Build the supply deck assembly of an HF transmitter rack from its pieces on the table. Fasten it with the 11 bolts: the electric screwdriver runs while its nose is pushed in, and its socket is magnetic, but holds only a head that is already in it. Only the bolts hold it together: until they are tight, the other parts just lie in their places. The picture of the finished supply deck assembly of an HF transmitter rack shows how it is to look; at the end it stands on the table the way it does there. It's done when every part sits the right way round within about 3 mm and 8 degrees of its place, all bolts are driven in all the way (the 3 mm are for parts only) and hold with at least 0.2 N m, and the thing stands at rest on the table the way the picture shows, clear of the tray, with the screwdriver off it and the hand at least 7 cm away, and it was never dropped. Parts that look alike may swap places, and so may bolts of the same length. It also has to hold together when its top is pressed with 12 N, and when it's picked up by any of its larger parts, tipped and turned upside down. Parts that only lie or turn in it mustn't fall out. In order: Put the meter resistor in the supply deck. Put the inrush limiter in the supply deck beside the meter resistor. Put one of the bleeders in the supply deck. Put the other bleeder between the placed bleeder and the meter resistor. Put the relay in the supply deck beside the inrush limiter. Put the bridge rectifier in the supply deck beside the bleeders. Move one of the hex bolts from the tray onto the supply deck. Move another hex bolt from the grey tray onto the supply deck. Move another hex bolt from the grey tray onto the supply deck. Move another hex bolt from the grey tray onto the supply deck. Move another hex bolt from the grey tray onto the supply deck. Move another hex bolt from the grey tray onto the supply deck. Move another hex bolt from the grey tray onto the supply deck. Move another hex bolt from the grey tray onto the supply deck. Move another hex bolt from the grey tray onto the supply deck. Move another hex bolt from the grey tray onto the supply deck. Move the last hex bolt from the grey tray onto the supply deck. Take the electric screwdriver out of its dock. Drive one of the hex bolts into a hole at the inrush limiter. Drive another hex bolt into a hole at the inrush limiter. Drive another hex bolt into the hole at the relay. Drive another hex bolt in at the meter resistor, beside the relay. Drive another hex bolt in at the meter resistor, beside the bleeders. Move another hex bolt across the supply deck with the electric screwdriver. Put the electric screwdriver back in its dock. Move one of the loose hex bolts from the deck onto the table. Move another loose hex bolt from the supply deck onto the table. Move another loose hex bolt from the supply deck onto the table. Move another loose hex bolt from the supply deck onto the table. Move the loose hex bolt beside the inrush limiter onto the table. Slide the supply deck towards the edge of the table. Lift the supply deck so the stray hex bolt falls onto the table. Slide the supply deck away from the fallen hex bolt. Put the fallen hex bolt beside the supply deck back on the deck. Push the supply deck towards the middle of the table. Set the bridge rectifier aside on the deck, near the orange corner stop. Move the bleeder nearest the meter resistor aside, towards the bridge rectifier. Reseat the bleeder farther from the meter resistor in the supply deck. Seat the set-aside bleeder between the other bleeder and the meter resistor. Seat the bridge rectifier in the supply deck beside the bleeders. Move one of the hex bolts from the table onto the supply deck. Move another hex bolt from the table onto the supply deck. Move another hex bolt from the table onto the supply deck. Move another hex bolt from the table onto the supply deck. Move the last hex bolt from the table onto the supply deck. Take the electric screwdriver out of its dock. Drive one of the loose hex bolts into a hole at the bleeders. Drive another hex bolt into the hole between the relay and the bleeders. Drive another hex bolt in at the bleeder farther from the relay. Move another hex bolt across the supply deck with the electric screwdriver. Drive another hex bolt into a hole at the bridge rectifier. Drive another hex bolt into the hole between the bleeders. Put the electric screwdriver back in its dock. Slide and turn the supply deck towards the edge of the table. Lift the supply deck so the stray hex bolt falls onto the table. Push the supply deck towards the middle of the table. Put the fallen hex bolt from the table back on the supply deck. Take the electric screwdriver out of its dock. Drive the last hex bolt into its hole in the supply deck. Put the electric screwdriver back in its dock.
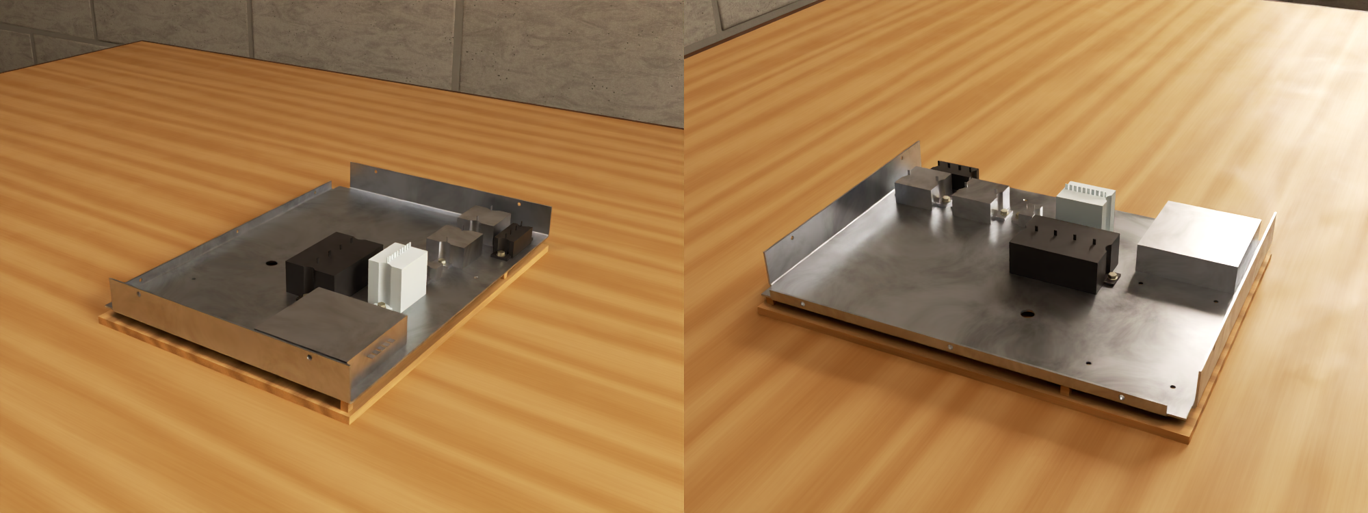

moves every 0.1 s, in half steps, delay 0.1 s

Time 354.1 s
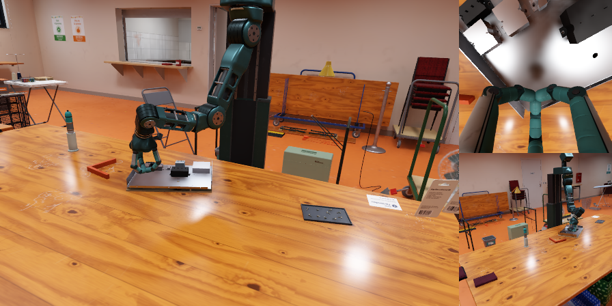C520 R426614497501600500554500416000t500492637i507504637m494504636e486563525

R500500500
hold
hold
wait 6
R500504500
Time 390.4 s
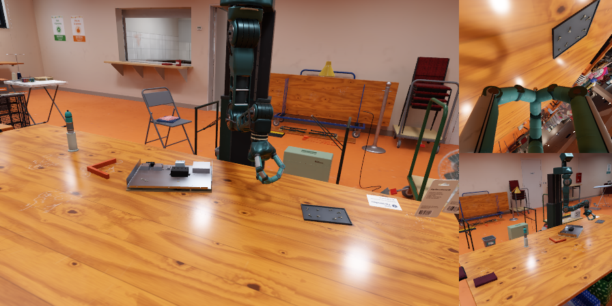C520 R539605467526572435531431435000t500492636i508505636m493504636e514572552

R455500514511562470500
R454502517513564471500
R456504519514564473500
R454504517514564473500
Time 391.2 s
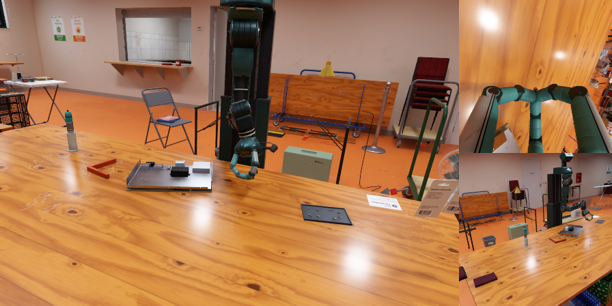C520 R520606474495580440439450439000t500492636i508505636m493504636e515571560

R449500514516566479500
R449496514516566479500
R447496515516566479500
R443496516515566480500
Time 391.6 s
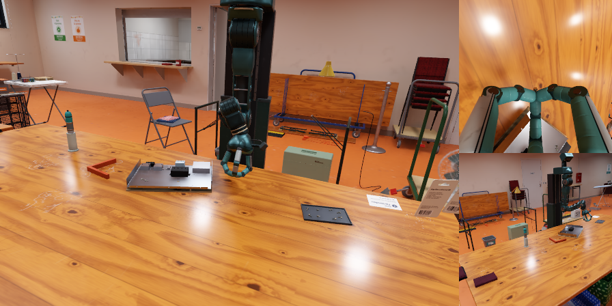C520 R509605477483588455410468471000t500492636i508505636m493504636e517571558

R439498514515566480500
R438496513513566481500
R436496511513568481500
R434494511510568481500t500503498i495497497m505497497
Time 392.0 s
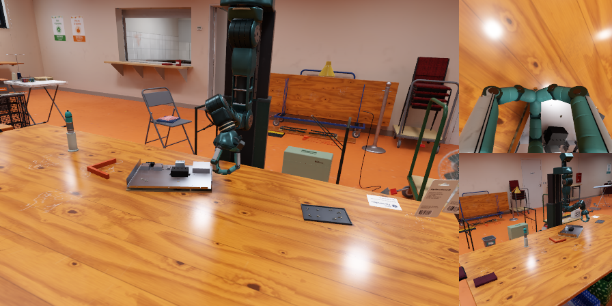C520 R496605481480594474403483515000t500492636i508505636m493504636e517572554

R429496512509568482500i494497496m506497496
R425498513507568484500t500504497i493496495m507496495
R423500514507568484500
R425502516504568483500t500503498i496497497m504498497
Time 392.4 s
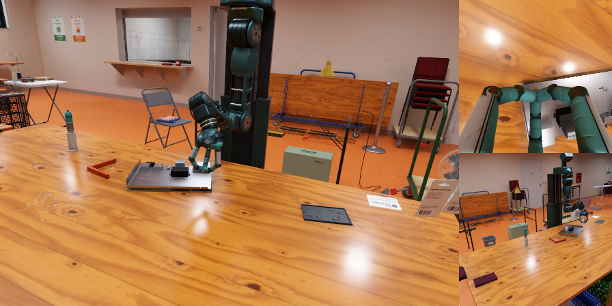C520 R481604484484598490420494559000t500492636i508504636m494503636e514572548

R424504519503568485500
R423506523503570487500
R421506524501570489500
R418506527501570489500
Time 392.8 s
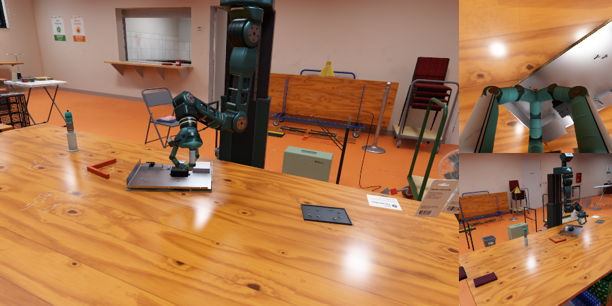C520 R465605488493600498459499591000t500492636i508504636m494504636e510572544

R416508528501568492500
R415510529501568494500
R418514527500568497500
R421518524502564499500
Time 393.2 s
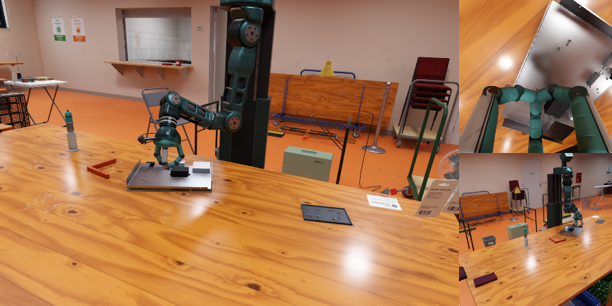C520 R448607494500600499508501600000t500492636i508504636m494504636e504571542

R434520518501552502500
R449522514501540504500
R470522507501526504500
R487520503501512502500
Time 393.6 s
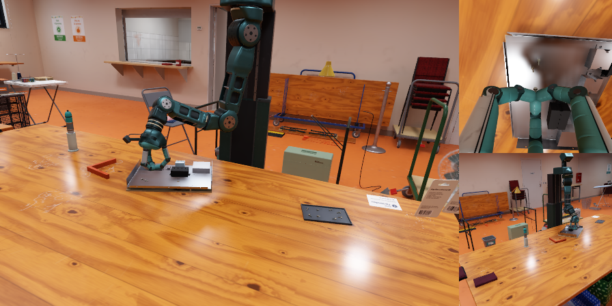C520 R435612498500600500543500590000t500492636i508504636m494504636e500570541

R497512500
hold
hold
R500500500
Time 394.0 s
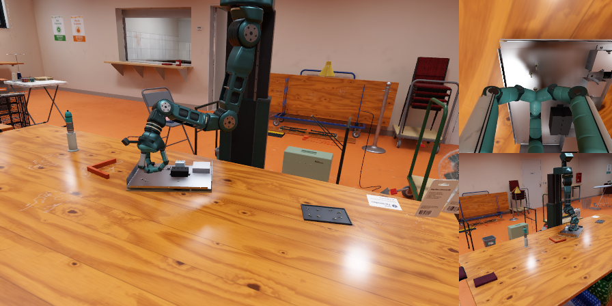C520 R434614498500600500545500589000t500492636i508504636m494504636e500570541

hold
hold
R500500500500502500500
hold
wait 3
